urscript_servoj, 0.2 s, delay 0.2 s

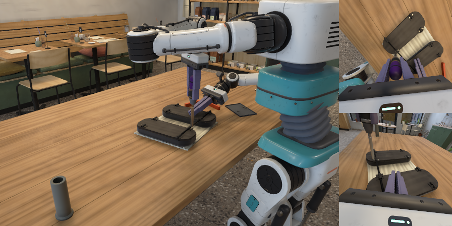R joints 36 16 -63 79 94 -42 114, 427 152 59, 0 90 -43, 100 0 0, 6. L joints 79 64 -78 135 88 -95 -29, 322 237 193, 0 1 -100, 99 -17 0, 32. Torso joints 390. Base. Camera -483 880 565, 76 -51 -40, -55 -83 0
servoj([0.6208, 0.2741, -1.0954, 1.3755, 1.6444, -0.7292, 1.9834]) # right
rq_move(243) # right
servoj([1.3713, 1.1088, -1.3599, 2.3478, 1.5280, -1.6611, -0.5132]) # left
rq_move(191) # left
set_torso([0.390])
set_base([0.000, 0.000, 0.0000])

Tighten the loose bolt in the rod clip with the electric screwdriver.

servoj([0.6239, 0.2734, -1.1044, 1.3673, 1.6322, -0.7318, 1.9911]) # right
rq_move(239) # right
servoj([1.3581, 1.1090, -1.3681, 2.3419, 1.5093, -1.6500, -0.5123]) # left
rq_move(255) # left
set_base([0.000, 0.000, 0.0003])
